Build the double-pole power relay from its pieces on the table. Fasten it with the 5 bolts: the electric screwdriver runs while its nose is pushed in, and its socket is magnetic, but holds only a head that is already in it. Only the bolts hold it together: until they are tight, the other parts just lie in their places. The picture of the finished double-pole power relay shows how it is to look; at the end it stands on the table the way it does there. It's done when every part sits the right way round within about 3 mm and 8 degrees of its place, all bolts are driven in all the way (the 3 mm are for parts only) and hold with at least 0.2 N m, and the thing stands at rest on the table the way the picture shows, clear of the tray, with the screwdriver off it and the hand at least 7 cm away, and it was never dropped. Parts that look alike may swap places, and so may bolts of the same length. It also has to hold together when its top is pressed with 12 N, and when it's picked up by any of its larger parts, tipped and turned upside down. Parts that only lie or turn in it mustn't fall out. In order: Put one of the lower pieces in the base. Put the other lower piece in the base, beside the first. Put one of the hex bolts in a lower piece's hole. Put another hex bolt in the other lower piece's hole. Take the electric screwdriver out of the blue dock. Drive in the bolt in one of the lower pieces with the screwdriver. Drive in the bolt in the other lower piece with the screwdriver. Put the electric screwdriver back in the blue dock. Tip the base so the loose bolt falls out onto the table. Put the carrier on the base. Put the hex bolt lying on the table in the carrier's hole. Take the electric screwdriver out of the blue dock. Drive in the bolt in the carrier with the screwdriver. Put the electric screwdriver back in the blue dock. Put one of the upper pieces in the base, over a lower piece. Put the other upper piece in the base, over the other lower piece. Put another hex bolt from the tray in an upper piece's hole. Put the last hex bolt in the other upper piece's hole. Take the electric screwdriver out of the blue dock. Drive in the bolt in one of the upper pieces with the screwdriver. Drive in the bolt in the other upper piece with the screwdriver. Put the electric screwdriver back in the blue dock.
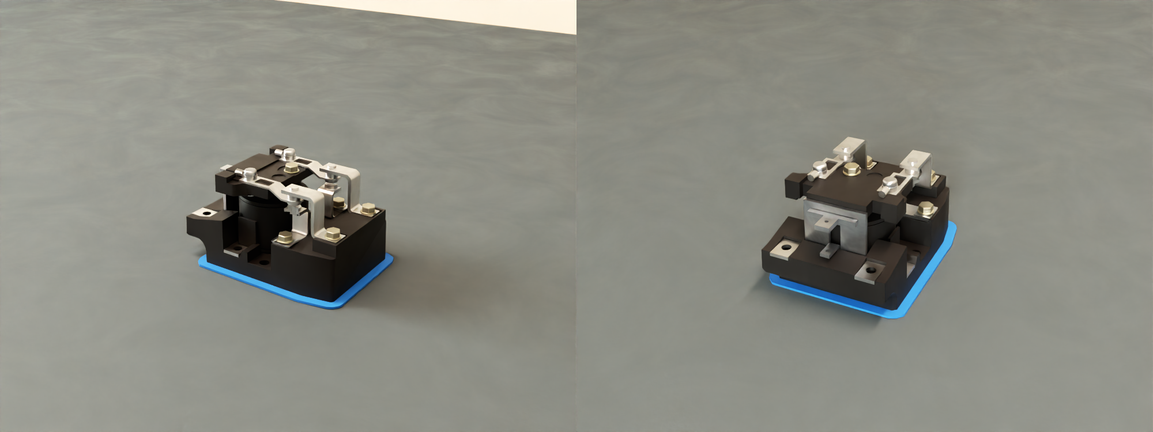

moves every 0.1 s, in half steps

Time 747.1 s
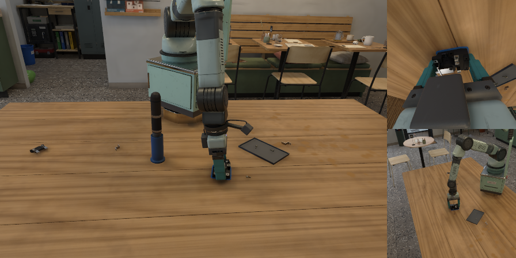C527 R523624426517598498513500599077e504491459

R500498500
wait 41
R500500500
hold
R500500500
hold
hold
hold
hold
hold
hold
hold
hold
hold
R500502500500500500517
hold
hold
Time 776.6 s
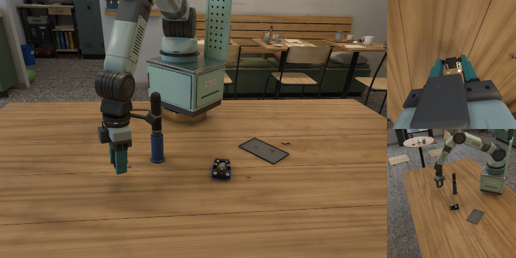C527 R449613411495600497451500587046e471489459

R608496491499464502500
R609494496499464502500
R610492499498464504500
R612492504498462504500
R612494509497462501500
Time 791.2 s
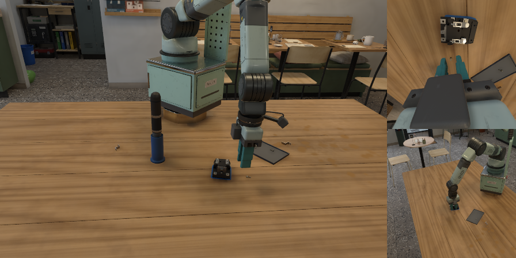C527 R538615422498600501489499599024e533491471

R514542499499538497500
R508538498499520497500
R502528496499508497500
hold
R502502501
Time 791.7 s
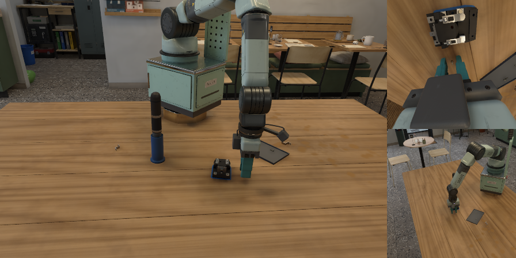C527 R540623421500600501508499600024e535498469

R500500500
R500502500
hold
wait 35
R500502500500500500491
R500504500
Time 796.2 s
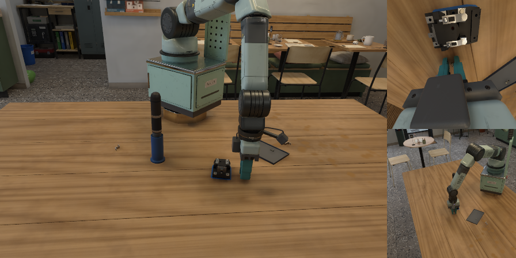C527 R540626421501600501507499600015e535500468

R500506500
R500504500
R500502500
R500502500
R500502500
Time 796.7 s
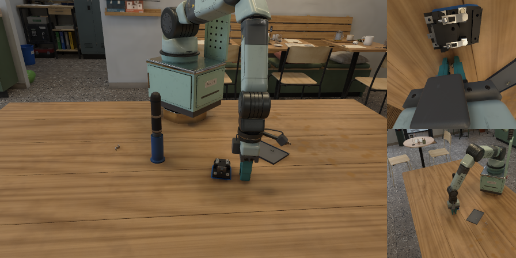C527 R540627421501600501507499600015e535501467

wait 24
R500502500500500500485
hold
hold
hold
hold
hold
hold
hold
hold
hold
hold
hold
hold
hold
R499498502
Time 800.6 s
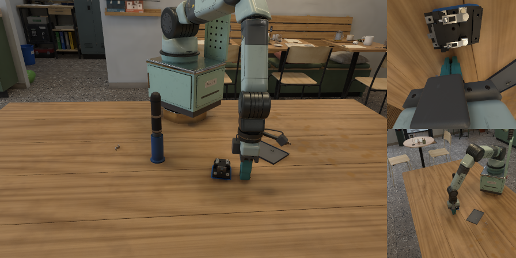C527 R540627421500600500507500600006e535501467

R499482506500496500500
R499466513500488500500
R499468531500470500500
R495476550500454500500
R491484566502442501500
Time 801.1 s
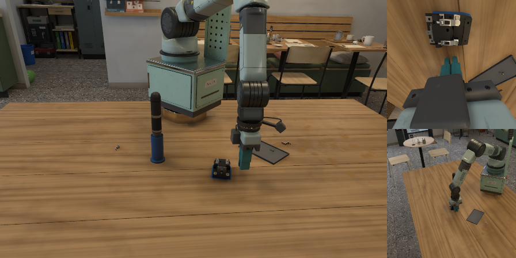C527 R540621426501600500491500600006e532492470

R493488576502434501500
R491494582500432500500
R492498585500432500500
R492502580502432501500
R493504579502434501500
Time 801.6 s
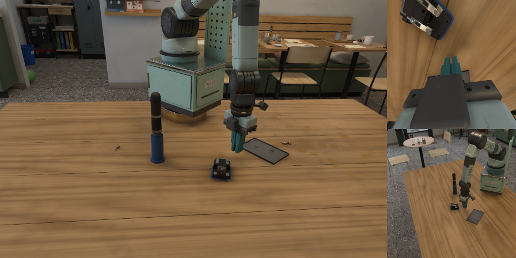C527 R537619449500600500431500572006e528483473

R495510579500432500500
R495514575500434500500
R493514562502442501500
R493516553503452499500
R496522537501470498500
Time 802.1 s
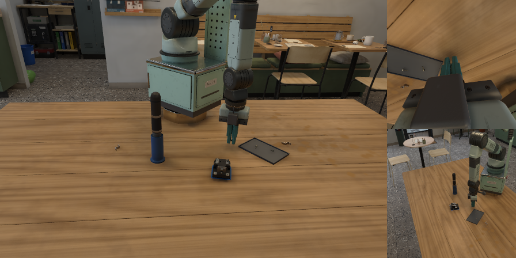C527 R535622467500600501403500523006e530483475

R497524521500484500500
R500516509
hold
hold
hold
R500500500
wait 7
R500502500
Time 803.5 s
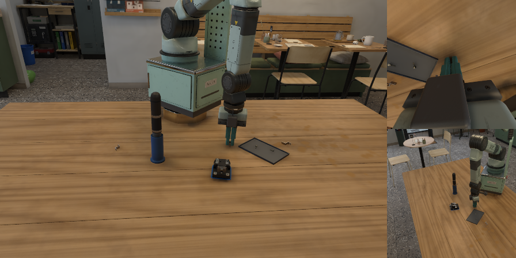C527 R535626470500600501401500517006e532486474

hold
R500504500
hold
R498504499
hold
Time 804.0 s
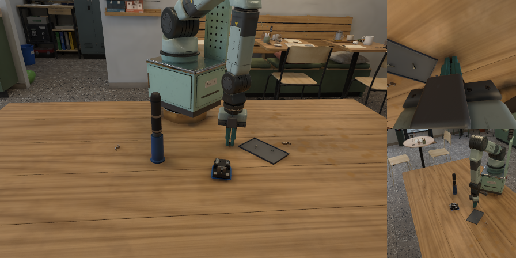C527 R535626470500600501401500517006e532486474

R497504501
R500500500
hold
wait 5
R499500502500500500514
R499500502500500500509
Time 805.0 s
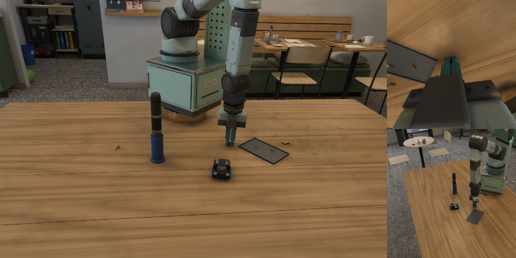C527 R535627470500600501401500517006e532486473

R500500500
hold
hold
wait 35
R500498500
R500494500
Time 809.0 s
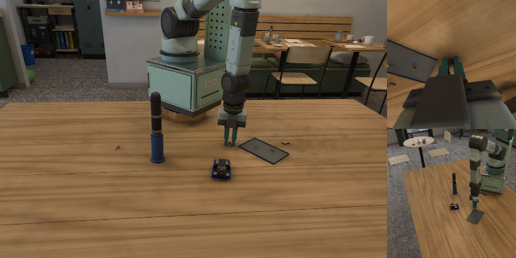C527 R535626470500600501401500517015e532486474

R500492500
R500488500
R502484501505500498500
R501480503513500498509
R499482502523500495500
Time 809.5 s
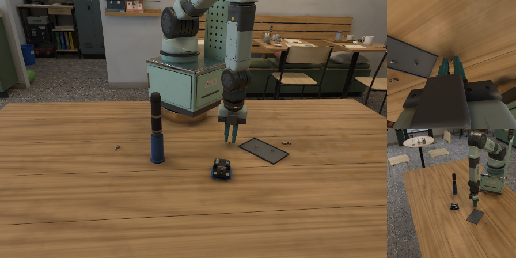C527 R535623470501600505401500517015e528483473

R501486503535500494500
R501488503548500492500
R500488504556500490500
R499488506559500489500
R502490505560500490500
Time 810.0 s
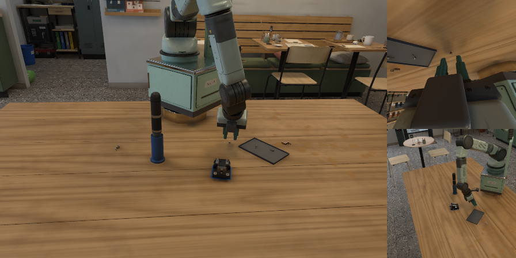C527 R535619472507588547401500516024e504491459

R502492505561500488500
R502496508561500488500
R501498507556500490500
R502502505548500492500
R501508503535500494500
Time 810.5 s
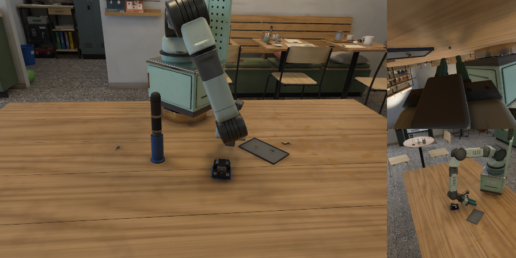C527 R535618473514550586401500516024e495516449

R500514504525500496500
R499512502513500498500
R500508500504500500500
hold
hold
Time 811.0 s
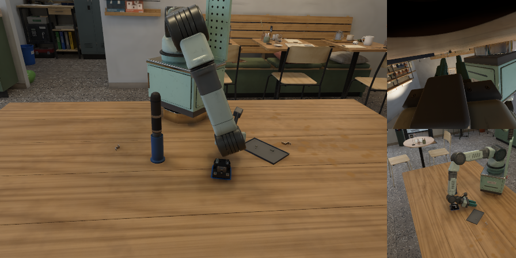C527 R535620473514542590401500516024e495525448

hold
R500502500
hold
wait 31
R500502500500500500490
R500504500500502500500
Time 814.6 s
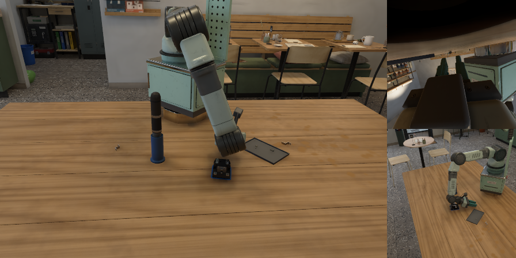C527 R535620473515542589401500516015e495525448

R500506500
R499508502501502498500
R499508502
R500508500
R502506501
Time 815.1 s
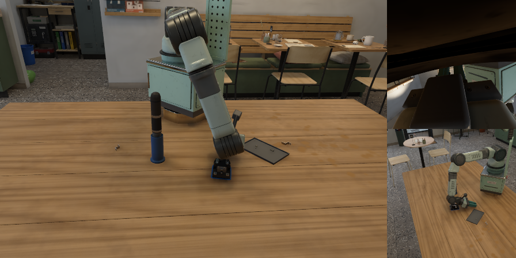C527 R535622473516542589402501517014e495527448

R500504500
R500502500
R500502500
hold
hold
R500502500
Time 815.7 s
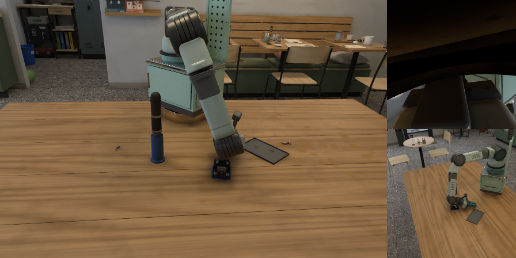C527 R535623473516542589402500517014e495528448

hold
R500504500
hold
R500502500
R500500500
hold
hold
hold
hold
hold
hold
hold
R500502500
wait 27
R500500500
hold
R499498502
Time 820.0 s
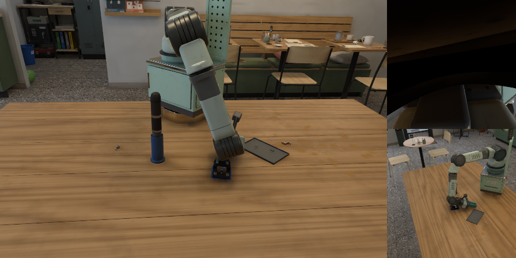C527 R535623473516542590402500517014e495529448

R498498504
hold
hold
R500502500
hold
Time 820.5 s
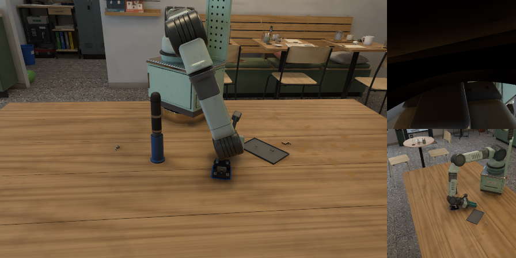C527 R535623474516542589402501517014e495528448

R500502500
hold
R500502500
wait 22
R500502500499500502486
hold
hold
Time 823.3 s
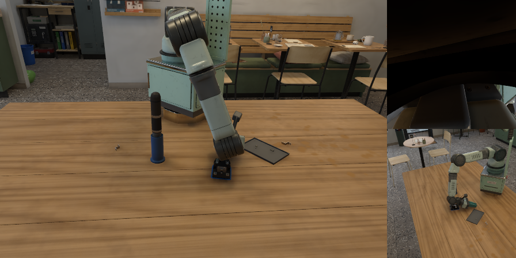C527 R535623474516542590402500517007e495528448

hold
hold
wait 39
R500498500498500499500
R497482496496500500500
R495466488490500501500
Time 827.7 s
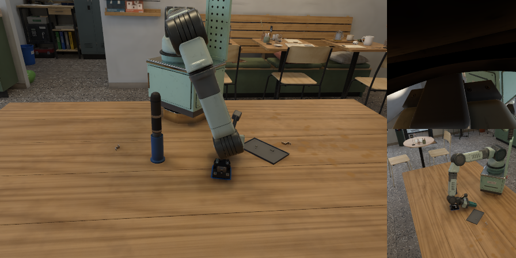C527 R535622473516543589402500518006e495526448

R493462471475500504500
R489464453459498507500
R483466436447498510500
R481472426439498512500
R479476422436498513500
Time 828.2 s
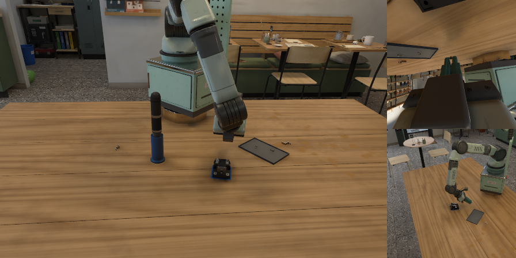C527 R532613460511574566401500517006e495500453

R476480423435498510500
R473484424435498510500
R475488425437498511500
R477492426440498510500
R480496432441498508500
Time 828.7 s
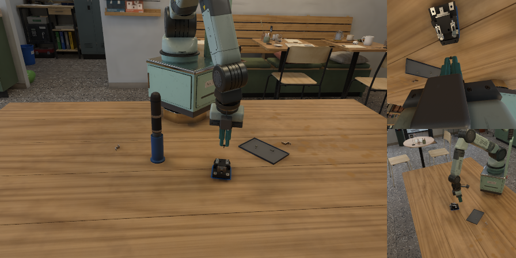C527 R525609440503599514401501514006e503480465

R483502443445498509500
R486506456457498508500
R491514470472498505500
R495520484486500501500
R498518495495500502500
